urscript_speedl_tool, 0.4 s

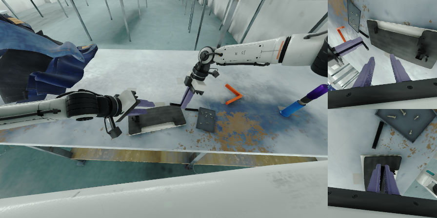R 104 463 363, -27 94 -19, 12 -17 -98, 10. L -73 401 297, 50 71 50, -71 67 -22, 44. Base. Head -6 54. Camera 541, 0 81 59, 100 0 0

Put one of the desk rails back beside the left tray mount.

speedl(in_tool([-0.141, 0.071, 0.030, -0.27, -0.51, 1.04]), a=5) # right
rq_move(255) # right
speedl(in_tool([-0.001, -0.004, 0.034, 0.03, -0.02, 0.00]), a=5) # left
rq_move(167) # left
set_base([0.000, 0.000, 0.000])
set_head([0.00, 0.00])
